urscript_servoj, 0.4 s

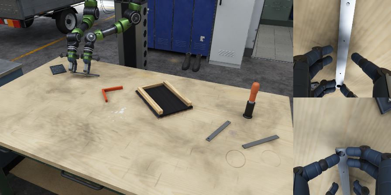R joints -12 6 75 9 -36 159, 575 -119 35, 12 -6 -99, -89 -44 -8, 10, tips 0 -13 129, 12 15 131, -12 15 131. L joints -33 12 68 -35 -54 -102, 534 -35 31, 8 -19 -98, 90 43 -1, 35, tips 0 27 145, 12 -26 147, -12 -26 147. Torso joints 727. Base. Camera 1740 956 764, -78 -34 -53, -40 92 0
servoj([-0.2097, 0.1094, 1.3088, 0.1496, -0.6350, 2.7717]) # right
rq_move(234) # right
set_thumb([0.000, -0.013, 0.129]) # right
set_index([0.012, 0.015, 0.131]) # right
set_middle([-0.012, 0.015, 0.131]) # right
servoj([-0.5842, 0.2056, 1.1839, -0.6193, -0.9354, -1.7753]) # left
rq_move(183) # left
set_thumb([0.000, 0.027, 0.145]) # left
set_index([0.012, -0.026, 0.147]) # left
set_middle([-0.012, -0.026, 0.147]) # left
set_torso([0.727])
set_base([0.000, 0.000, 0.0000])

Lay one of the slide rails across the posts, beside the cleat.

servoj([-0.2091, 0.1089, 1.3106, 0.1514, -0.6362, 2.7705]) # right
rq_move(255) # right
set_thumb([0.000, -0.004, 0.124]) # right
set_index([0.012, 0.009, 0.128]) # right
set_middle([-0.012, 0.008, 0.127]) # right
servoj([-0.5864, 0.2158, 1.1500, -0.6312, -0.9160, -1.7551]) # left
rq_move(182) # left
set_middle([-0.012, -0.027, 0.147]) # left
